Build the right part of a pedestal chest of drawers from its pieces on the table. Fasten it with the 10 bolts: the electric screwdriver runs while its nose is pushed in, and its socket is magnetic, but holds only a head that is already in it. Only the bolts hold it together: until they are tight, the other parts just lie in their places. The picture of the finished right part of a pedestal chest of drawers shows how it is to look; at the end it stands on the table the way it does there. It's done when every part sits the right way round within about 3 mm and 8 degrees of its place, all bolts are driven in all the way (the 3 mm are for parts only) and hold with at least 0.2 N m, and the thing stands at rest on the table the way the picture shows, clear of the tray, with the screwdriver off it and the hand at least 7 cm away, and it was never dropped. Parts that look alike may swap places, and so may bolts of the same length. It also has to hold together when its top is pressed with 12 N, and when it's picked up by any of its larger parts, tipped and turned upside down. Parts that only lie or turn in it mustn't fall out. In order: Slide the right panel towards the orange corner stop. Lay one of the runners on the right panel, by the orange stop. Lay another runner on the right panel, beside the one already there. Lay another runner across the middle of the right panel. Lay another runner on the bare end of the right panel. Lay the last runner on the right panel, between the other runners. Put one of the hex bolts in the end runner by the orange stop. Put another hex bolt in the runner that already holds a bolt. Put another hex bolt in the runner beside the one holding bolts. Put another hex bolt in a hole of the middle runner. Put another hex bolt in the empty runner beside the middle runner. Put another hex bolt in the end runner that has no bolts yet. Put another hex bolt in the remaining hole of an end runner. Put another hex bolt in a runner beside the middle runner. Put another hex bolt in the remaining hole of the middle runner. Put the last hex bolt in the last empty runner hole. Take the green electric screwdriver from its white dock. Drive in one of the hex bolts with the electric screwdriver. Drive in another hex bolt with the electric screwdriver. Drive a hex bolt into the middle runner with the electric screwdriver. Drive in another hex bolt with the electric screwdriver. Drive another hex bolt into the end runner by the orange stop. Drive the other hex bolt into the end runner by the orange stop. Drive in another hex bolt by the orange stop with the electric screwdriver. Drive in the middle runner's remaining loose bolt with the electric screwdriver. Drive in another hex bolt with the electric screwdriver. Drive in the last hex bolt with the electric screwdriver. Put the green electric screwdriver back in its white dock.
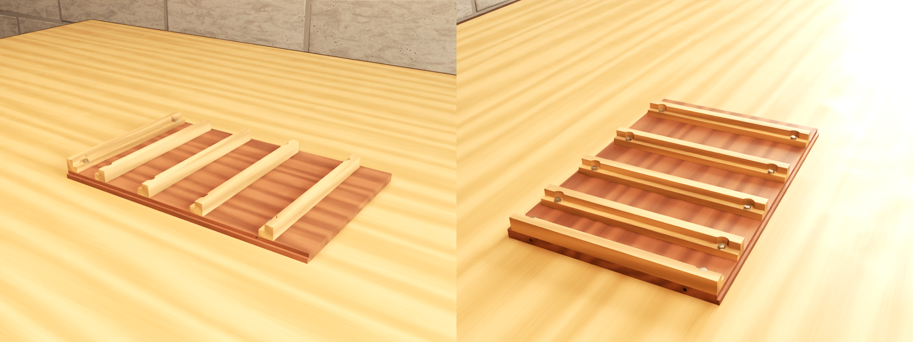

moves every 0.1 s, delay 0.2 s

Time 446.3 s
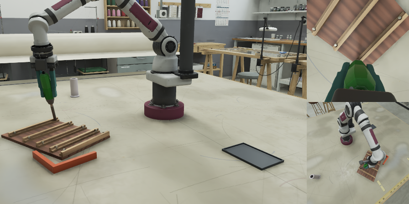C515 R407561500500599515400500497030

R500496498501500500500
R500497499
R501497498
R502495497
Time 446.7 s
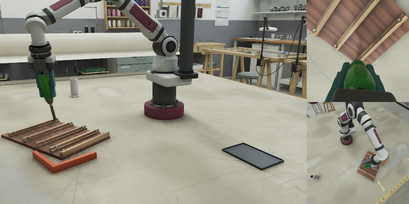C515 R407560498499598520400500497030

R506491494499500500500
R513489491498500500500
R522488487496500500500
R527488484495500500500
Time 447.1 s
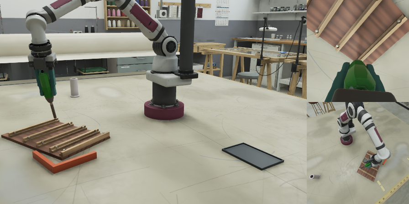C515 R408558496499598519400500497030

R527492486495500499500
R524496490495500499500
R516499493
R508500495499500499500
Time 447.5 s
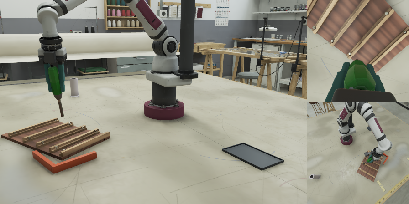C515 R419554491499599513400499497030

R503500497
hold
hold
R500499500
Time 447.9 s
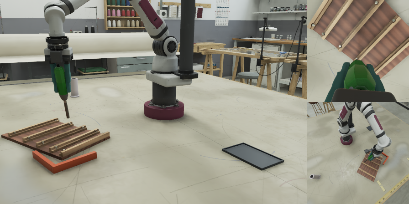C515 R423554488500599510400500497030

hold
hold
hold
hold
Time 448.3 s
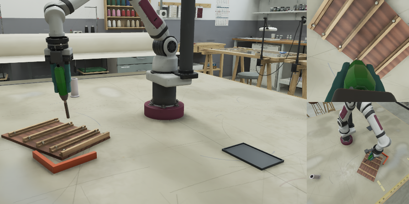C515 R423554488500600510400500497030

hold
hold
hold
hold
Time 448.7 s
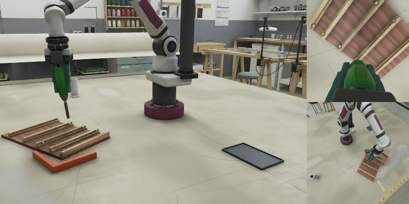C515 R423554488500600510400500497030

R500500500
R501503501
R501507502
R501509503
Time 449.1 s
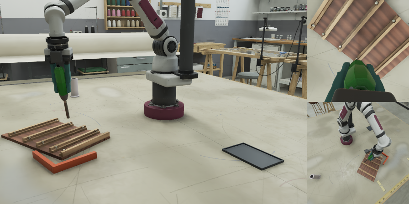C515 R423554488500600510400500497030

R501509504
R501508503499501500500
R500505502
R500502502500500500500
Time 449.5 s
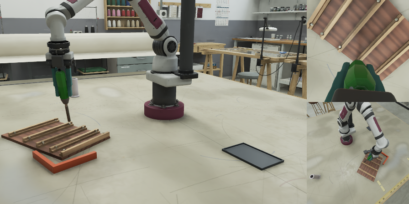C515 R424558490500600510400500497030

R500501503
R500500504498500500500
R500499506495500499500
R500497508493500500500
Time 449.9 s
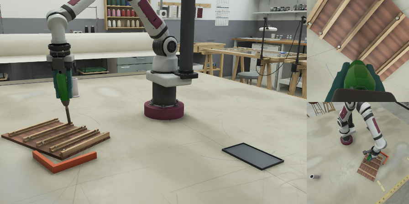C515 R424560491499600509400499497030

R500497510491500500500
R500497511490500500500
R499498511489500500500
R499498510489500499500
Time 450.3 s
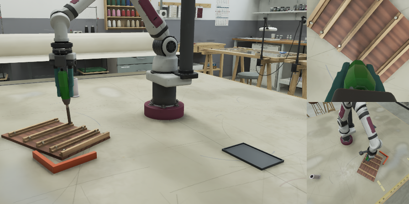C515 R424559494500600496400499497030

R500499509490500499500
R500499508492500500500
R500498506494500500500
R500498504
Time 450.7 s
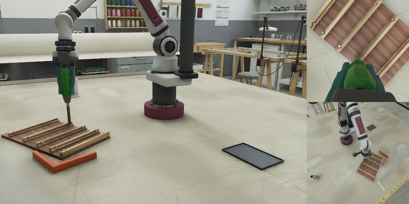C515 R424558499500598480400500498030

R501499502499500500500
hold
hold
hold
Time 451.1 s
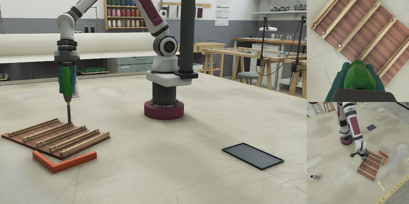C515 R424558500500597475400500498030

hold
hold
R500499500499500499500
hold
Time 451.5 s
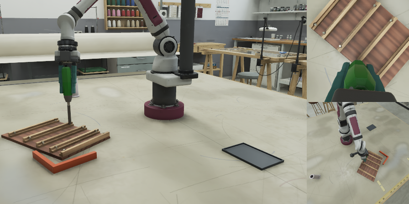C515 R424558500500597475400499498030

hold
hold
R500500500
hold
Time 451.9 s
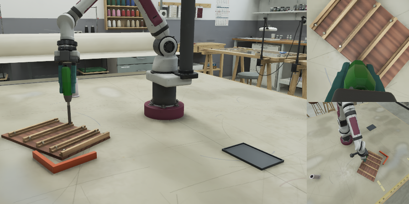C515 R424558500501597475400500498030

R500501500
R500502500
R501503500
R501505500
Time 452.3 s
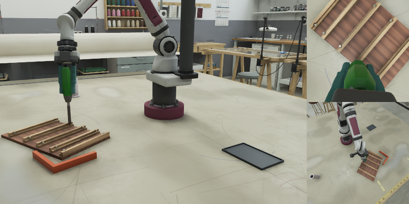C515 R423558500501597475400500498030

R500505500
R500504499
R501504499
R501504499
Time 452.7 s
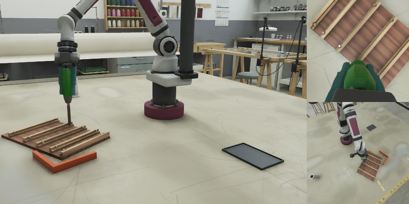C515 R423559500500597475400500498030

R500504499
hold
R500504500
hold
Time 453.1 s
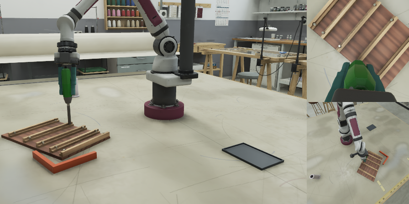C515 R423559500501597475400500498030

hold
hold
R500504499
hold
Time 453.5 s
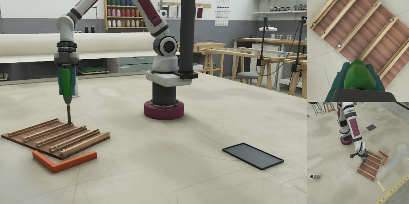C515 R423560500501597475400500498030

R501504500
hold
hold
hold
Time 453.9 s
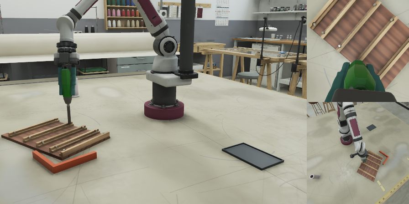C515 R423560500501597475400500498030

hold
hold
hold
hold
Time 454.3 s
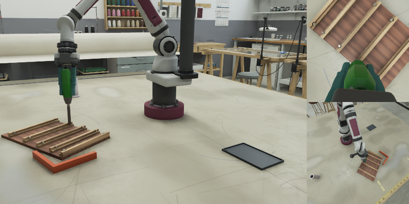C515 R423560500501597475400500498030

R500504500
hold
hold
R501504500
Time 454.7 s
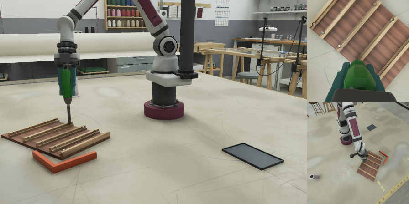C515 R423560500501597474400500498030

hold
R501504499
hold
R501504499
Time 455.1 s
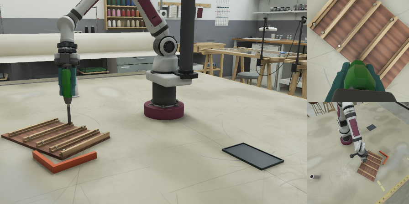C515 R423560500501597474400500498030

hold
hold
hold
hold
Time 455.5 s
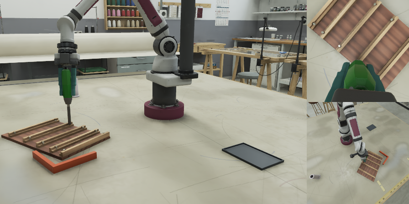C515 R423560500500597475400500498030

hold
R501504500
hold
R501504499
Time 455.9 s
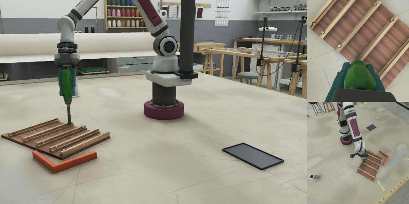C515 R423560500500597475400500498030

hold
hold
hold
hold
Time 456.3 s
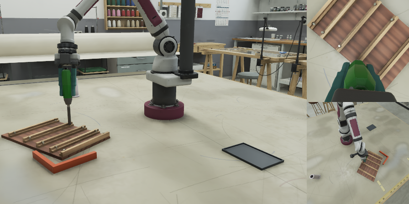C515 R423560500500597475400500498030

R501504499
hold
hold
hold
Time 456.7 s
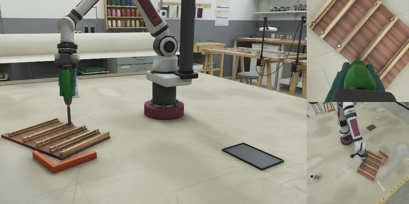C515 R423561500500597475400500498030

hold
hold
hold
hold
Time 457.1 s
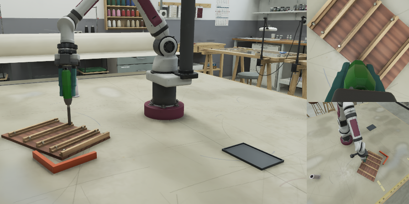C515 R423561500500597475400500498030

hold
hold
hold
hold
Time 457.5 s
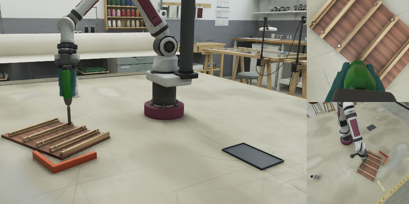C515 R423561500500597475400500498030

hold
hold
hold
hold
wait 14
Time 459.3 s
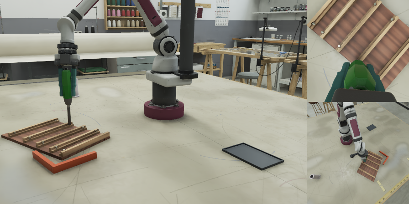C515 R423561500500597475400500498030

hold
hold
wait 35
R501503500
R501502500
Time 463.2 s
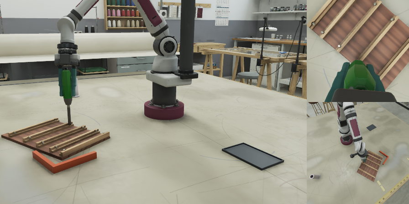C515 R423561500500597475400500498030

R500500499500500499500
R500498498501500499500
R500498496503500500500
R499498494505500500500
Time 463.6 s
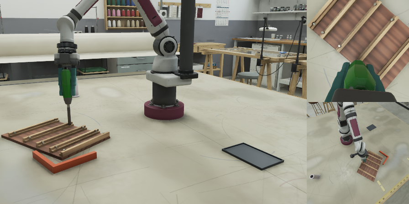C515 R423560500501597476400500498030

R499499491507500500500
R499499490508500501500
R499499489507500502500
R499500489507500501500
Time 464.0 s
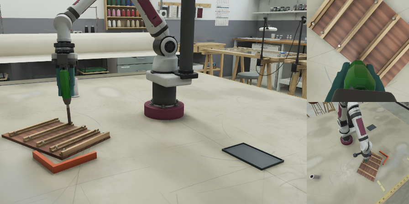C515 R423560497501599487400501498030

R500501489508500500500
R501502490508500500500
R501502490508500501500
R500501490508500501500
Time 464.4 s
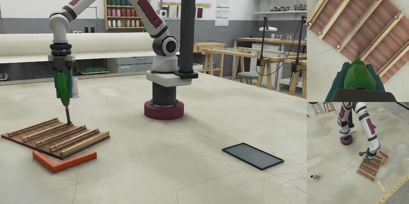C515 R423560493500600502400500498030

R500501490507499500500
R500500491505499500500
R501498493503500500500
R500497495502500500500
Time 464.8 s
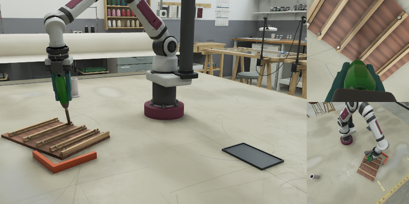C515 R423561489500599516400500498030

R500497497
R500497498501500500500
R500495499
R501494499
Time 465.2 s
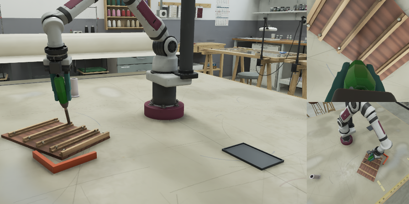C515 R424560487500598519400500498030

R505491495499500500500
R511488490498500500500
R519488487497500500500
R524489487495500500500
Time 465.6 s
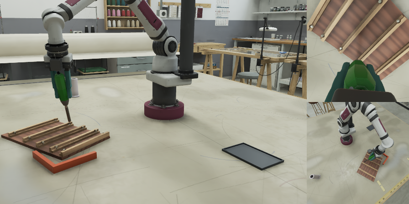C515 R426557485499598518400500498030

R524492488495500499500
R521495489496500499500
R514499492497500499500
R507501496
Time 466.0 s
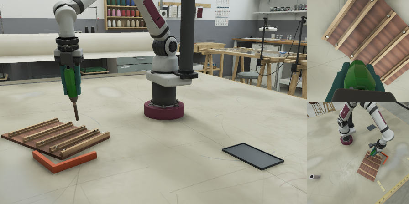C515 R436554480499599511400499497030

hold
R501499500499500500500
hold
R500499500500500500500
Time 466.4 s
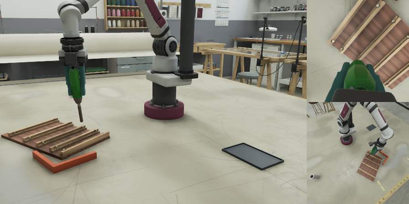C515 R438554479500600510400500498030

hold
hold
hold
hold
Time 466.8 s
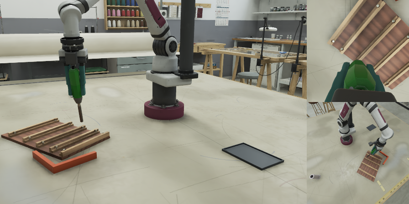C515 R438554479500600509400500498030

hold
hold
hold
hold
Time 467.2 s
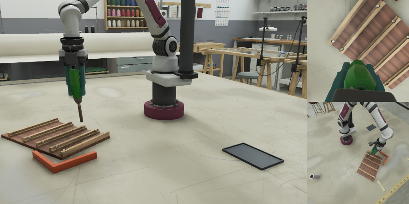C515 R438554479500600509400500498030

R500500500
R500502501
R499506503
R499509504
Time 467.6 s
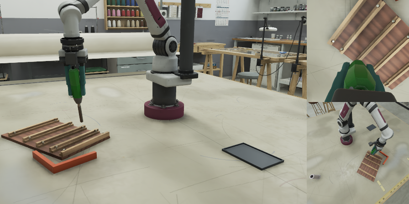C515 R438554479500600509400500498030

R499510504
R500508503
R500505503
R500503503
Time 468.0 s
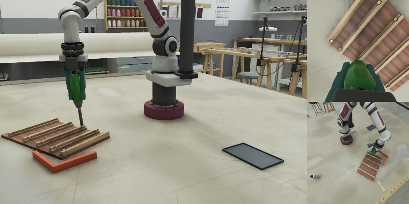C515 R437559480500600509400500498030

R500500503
R500499503498500500500
R500497506496500500500
R501497509494499501500
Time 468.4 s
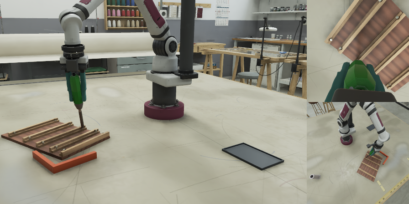C515 R438560481500600508400500498030

R500496511492500501500
R500496512491500500500
R500498512490500499500
R500499512490500500500
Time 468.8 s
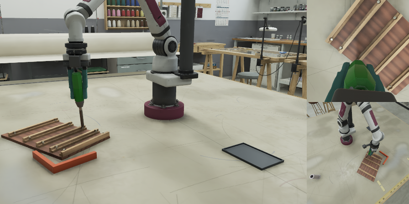C515 R438558486500600493400500498030

R499499511491500500500
R499500509492500500500
R500501506495500500500
R500500503497500500500
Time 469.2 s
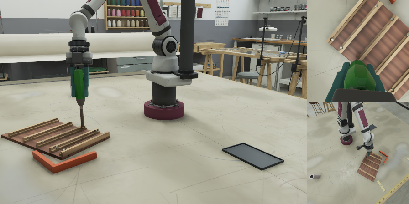C515 R437558490501598479400500498029

hold
R500500501
hold
hold
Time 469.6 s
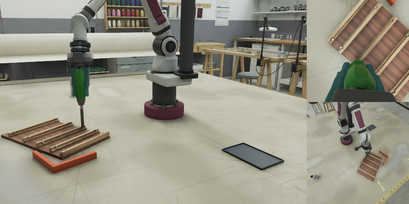C515 R437558491501597475400500497029

hold
hold
hold
hold
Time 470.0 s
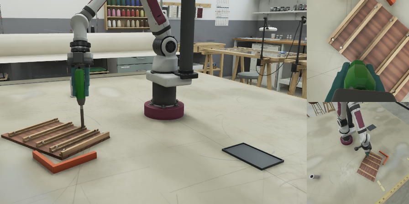C515 R437558491501597474400500497029

hold
hold
hold
hold
